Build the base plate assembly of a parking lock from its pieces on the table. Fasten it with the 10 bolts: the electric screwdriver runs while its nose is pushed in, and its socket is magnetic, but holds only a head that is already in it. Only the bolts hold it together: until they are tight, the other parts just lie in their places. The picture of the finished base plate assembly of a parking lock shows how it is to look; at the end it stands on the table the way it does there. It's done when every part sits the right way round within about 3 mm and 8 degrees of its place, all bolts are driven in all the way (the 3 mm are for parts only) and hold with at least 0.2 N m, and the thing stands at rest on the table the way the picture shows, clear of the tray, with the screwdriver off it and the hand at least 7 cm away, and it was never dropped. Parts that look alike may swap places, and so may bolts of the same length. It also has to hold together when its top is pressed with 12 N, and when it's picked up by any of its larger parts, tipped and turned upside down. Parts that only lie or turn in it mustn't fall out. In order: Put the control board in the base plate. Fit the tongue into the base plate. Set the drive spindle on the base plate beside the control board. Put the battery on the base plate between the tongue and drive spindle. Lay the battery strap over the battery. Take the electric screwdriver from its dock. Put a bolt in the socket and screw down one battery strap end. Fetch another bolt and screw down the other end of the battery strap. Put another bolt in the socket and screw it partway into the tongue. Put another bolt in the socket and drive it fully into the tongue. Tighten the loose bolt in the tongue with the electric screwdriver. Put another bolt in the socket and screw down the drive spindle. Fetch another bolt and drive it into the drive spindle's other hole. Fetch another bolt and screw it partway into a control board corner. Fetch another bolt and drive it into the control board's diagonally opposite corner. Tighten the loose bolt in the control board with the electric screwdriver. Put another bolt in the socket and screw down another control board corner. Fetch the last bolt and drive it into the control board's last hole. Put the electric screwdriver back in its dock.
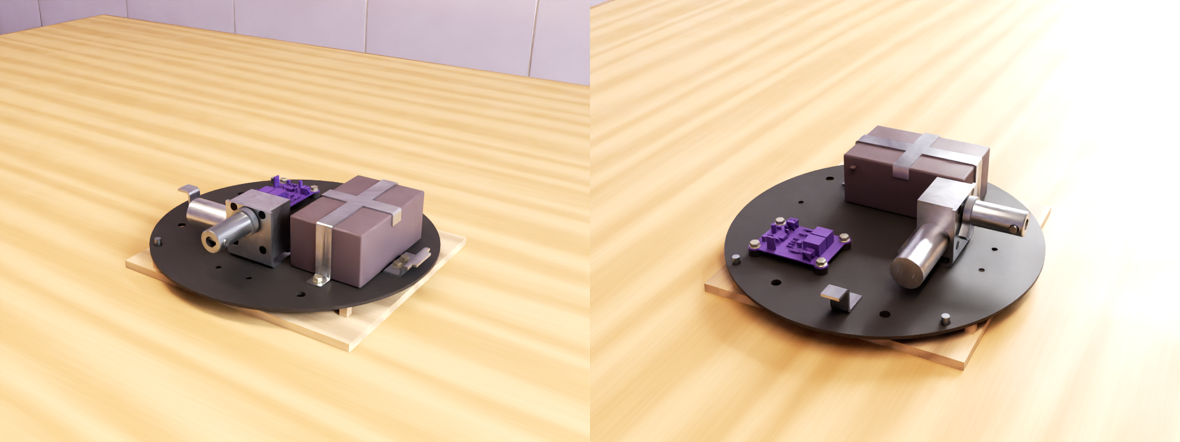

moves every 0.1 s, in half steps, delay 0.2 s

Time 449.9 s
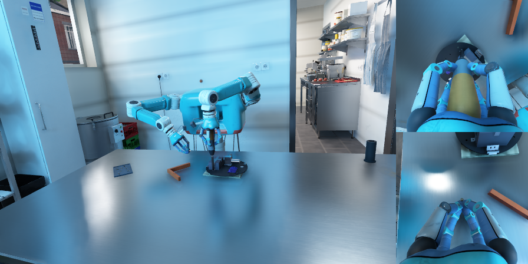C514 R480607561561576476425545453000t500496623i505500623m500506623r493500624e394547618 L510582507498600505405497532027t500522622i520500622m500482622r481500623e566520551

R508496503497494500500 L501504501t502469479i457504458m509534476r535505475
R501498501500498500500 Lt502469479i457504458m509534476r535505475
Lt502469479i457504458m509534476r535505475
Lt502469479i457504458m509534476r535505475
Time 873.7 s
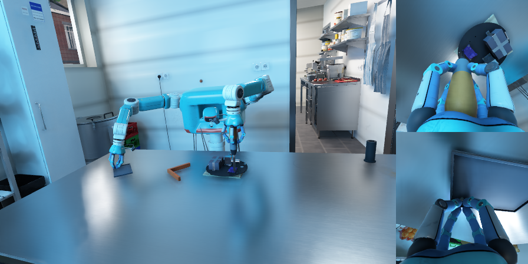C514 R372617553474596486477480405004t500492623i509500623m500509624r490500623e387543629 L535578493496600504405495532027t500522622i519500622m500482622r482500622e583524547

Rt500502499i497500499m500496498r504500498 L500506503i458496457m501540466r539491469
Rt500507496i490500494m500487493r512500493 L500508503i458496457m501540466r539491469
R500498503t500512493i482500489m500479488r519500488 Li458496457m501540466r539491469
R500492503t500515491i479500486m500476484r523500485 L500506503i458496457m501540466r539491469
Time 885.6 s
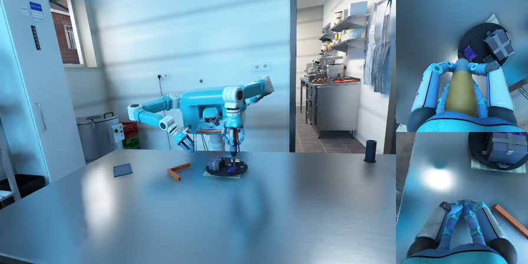C514 R484606561562575478428544446000t500496623i505500623m500506624r493500624e395552617 L534580493496600504405495532027t500522622i519500622m500482622r482500622e583525547

Li458496458m501539468r539492469
Li458496458m501539468r539492469
Li458496458m501539468r539492469
Li458496458m501539468r539492469
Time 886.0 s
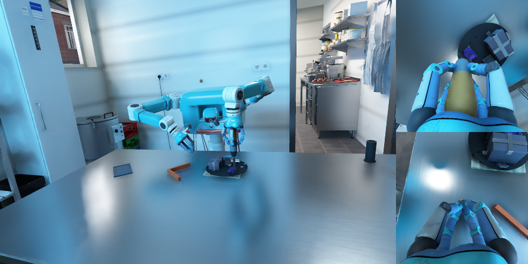C514 R484606561562575478428544446000t500496623i505500623m500506624r493500624e395552617 L534580493496600504405495532027t500522622i519500622m500482622r482500622e583525547

Li458496458m501539468r539492469
Li458496458m501539468r539492469
Li458496458m501539468r539492469
Li458496458m501539468r539492469
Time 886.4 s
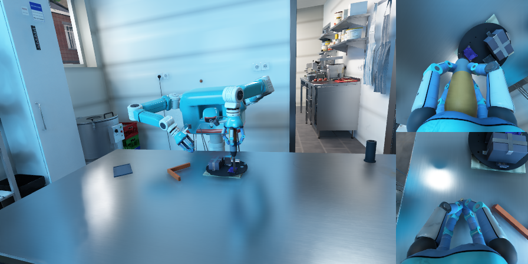C514 R484606561562575478428544446000t500496623i505500623m500506624r493500624e395552617 L534580493496600504405495532027t500522622i519500622m500482622r482500622e583525547

Li458496458m501539468r539492469
Li458496458m501539468r539492469
Li458496458m501539468r539492469
Li458496458m501539468r539492469
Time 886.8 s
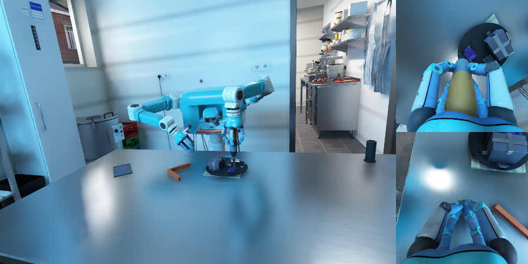C514 R484606561562575478428544446000t500496623i505500623m500506624r493500624e395552617 L534580493496600504405495532027t500522622i519500622m500482622r482500622e583525547

Li458496458m501539468r539492469
Li458496458m501539468r539492469
Li458496458m501539468r539492469
Li458496458r539492469
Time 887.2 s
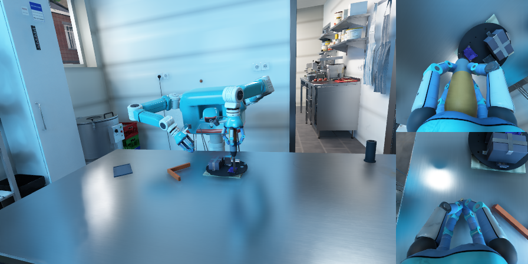C514 R484606561562575478428544446000t500496623i505500623m500506624r493500624e395552617 L534580493496600504405495532027t500522622i519500622m500482622r482500622e583525547

Li458496458m501539468r539492469
Li458496458r539492469
Li458496458r539492469
Li458496458m501539468r539492469
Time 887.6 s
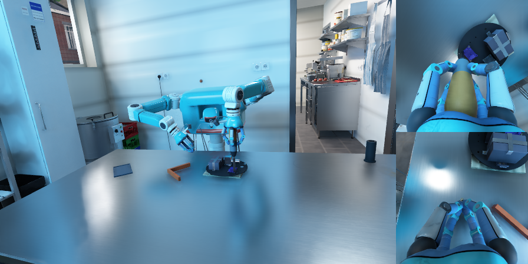C514 R484606561562575478428544446000t500496623i505500623m500506624r493500624e395552617 L534580493496600504405495532027t500522622i519500622m500482622r482500622e583525547

Li458496458r539492469
Li458496458r539492469
L501498501i458496458r539492469
L501486501i458496458r539492469
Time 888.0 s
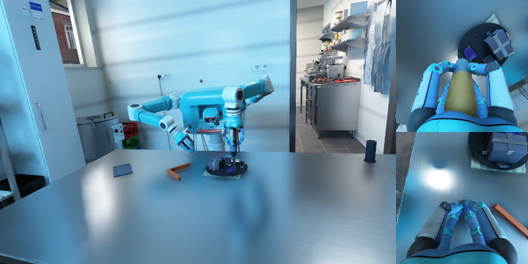C514 R484606561562575478428544446000t500496623i505500623m500506624r493500624e395552617 L534580493496600504405495532027t500522622i519500622m500482622r482500622e583525547

L500470500i458496458m501540467r539492469
L500450497i458496458m501540466r539492469
L497440506499500501500i458496458m501540466r539492469
L493446521501500507500i458496458r539492469
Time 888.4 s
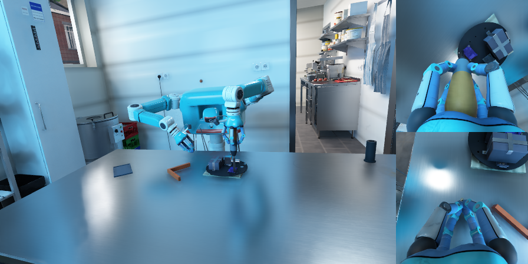C514 R484606561562575479428544446000t500496623i505500623m500506624r493500624e395552617 L535577492496600504405495532027t500522622i519500622m500482622r482500622e582523547

L488460542503500514500i458496458r539492469
L481480569504500521500i458496458r539492469
L476494587505500526500i458496458m501540466r539492469e579484509
L474500590507498527500i458496458m501540466r539492469
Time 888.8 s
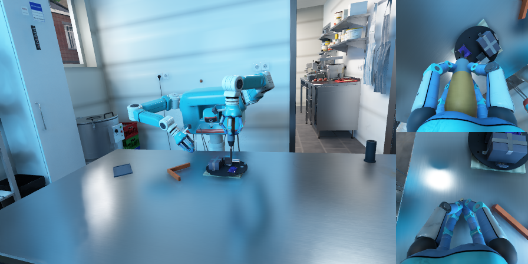C514 R484606561562575478428544446000t500496623i505500623m500506624r493500624e395552617 L531567501486599506406485532027t500522622i519500622m500482622r482500622e590518549

L474500587507498527500i458496458m501540466r539492469
L474500587507500527500i458496458m501540466r539492469
L475498589507500527500i458496458m501540466r539492469
L475500589507498527500i458496458m501540466r539492469
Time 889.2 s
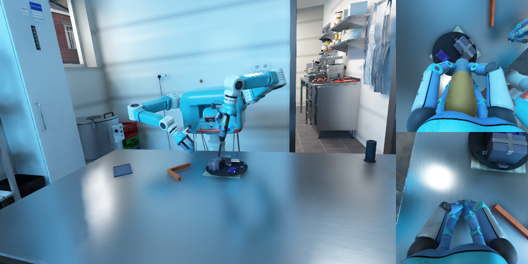C514 R484606561562575478428544446000t500496623i505500623m500506624r493500624e395552617 L526568518469595509410468531027t500522622i519500622m500482622r482500622e605518552

L474500587507500527500i458496458m501540466r539492469
L474500587508500526500i458496458m501540466r539492469e534506512
L474502585508500526500i458496458m501540466r539492469
L477506573507500521500i458496458m501540466r539492469
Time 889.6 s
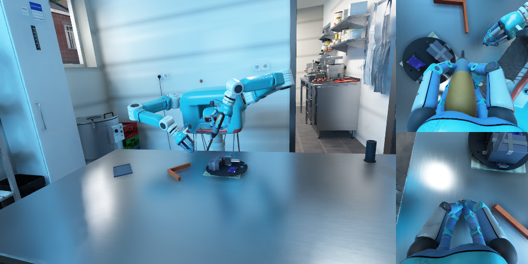C514 R484606561562575478428544446000t500496623i505500623m500506624r493500624e395552617 L519569537451586514419449528027t500522622i519500622m500482622r482500622e614519554

L480508554504500516500i458496458m501540466r539492469
L483512531i458496458m501540466r539492469
L489512514500500503500i458496458m501540466r539492469
Li458496458m501540466r539492469
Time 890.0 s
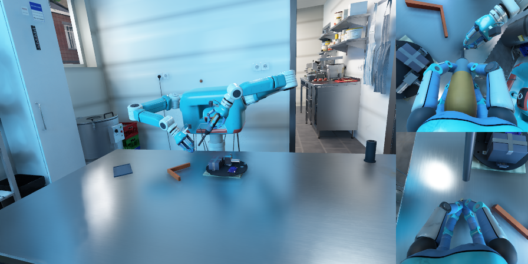C514 R484606561562575478428544446000t500496623i505500623m500506624r493500624e395552617 L513572552440578517426438526027t500522622i519500622m500482622r482500622e616521555

L500498503i458496458m501540466r539492469
Li458496458m501540466r539492469
Li458496458m501540466r539492469
Li458496458m501540466r539492469
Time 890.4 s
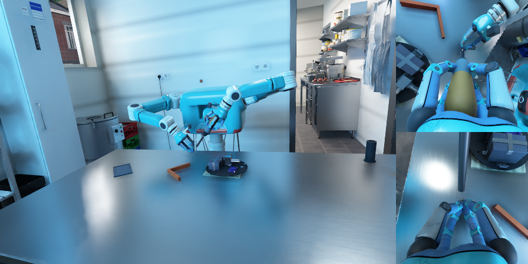C514 R484606561562575478428544446000t500496623i505500623m500506624r493500624e395552617 L512573552439578517427437526027t500522622i519500622m500482622r482500622e616522554

Li458496458m501540466r539492469
Li458496458m501540466r539492469
Li458496458m501540466r539492469
Li458496458m501540466r539492469
Li458496458m501540466r539492469
Li458496458m501540466r539492469
Li458496458m501540466r539492469
Li458496458m501540466r539492469
Li458496458m501540466r539492469
Li458496458m501540466r539492469
Li458496458m501540466r539492469
Li458496458m501540466r539492469
Li458496458m501540466r539492469
Li458496458m501540466r539492469
Li458496458m501540466r539492469
Li458496458m501540466r539492469
Li458496458m501540466r539492469
Li458496458m501540466r539492469
Li458496458m501540466r539492469
Li458496458m501540466r539492469
Li458496458m501540466r539492469
Li458496458m501540466r539492469
L496498501i458496458m501540466r539492469
L487502501499500499500i458496458m501540466r539492469
L487506501i458496458m501540466r539492469
L491506503i458496458m501540466r539492469
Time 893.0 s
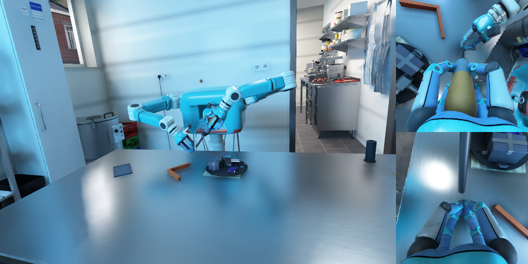C514 R484606561562575478428544446000t500496623i505500623m500506624r493500624e395552617 L510574552440578516426438526027t500522622i519500622m500482622r482500622e614522553

R500496503 L496504504i458496458m501540466r539492469
L496502504i458496458m501540466r539492469
L496502504i458496458m501540466r539492469
R501496501 L497500503500498500500i458496458m501540466r539492469
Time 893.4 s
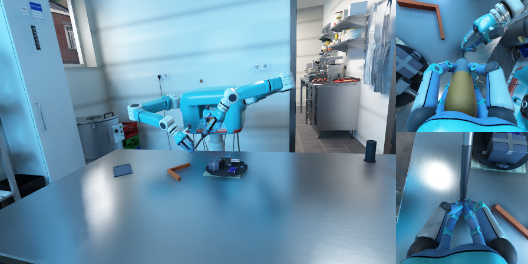C514 R484606561562575478428544446000t500496623i505500623m500506624r493500624e395552617 L509576552440578516426438526027t500522622i519500622m500482622r482500622e612522553

L499498501504494499500i458496458m501540466r539492469
L500498503511486497500i458496458m501540466r539492469
L500498503521470493500i458496458m501540466r539492469e494484503
L499498504531456489500i458496458m501540466r539492469
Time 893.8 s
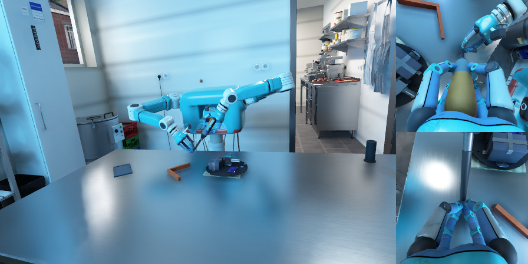C514 R483606561562575479428544446000t500496623i505500623m500506624r493500624e395552617 L509576552440578516423438516027t500522622i519500622m500482622r482500622e612522552

L499496504535450488500i458496458m501540466r539492469
L500496503535448488500i458496458m501540466r539492469
L500496503535450488500i458496458m501540466r539492469
L499496504535450488500i458496458m501540466r539492469
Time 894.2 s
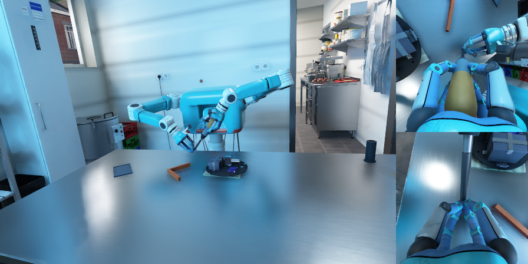C514 R484606561562575478428544446000t500496623i505500623m500506624r493500624e395552617 L509576553442580515420448470027t500522622i519500622m500482622r482500622e610518553

L499496504538448488500i458496458m501540466r539492469e487476504
L499494501538446488500i458496458m501540466r539492469
L499494501540444486500i458496458m501540466r539492469
L499496501535450488500i458496458m501540466r539492469
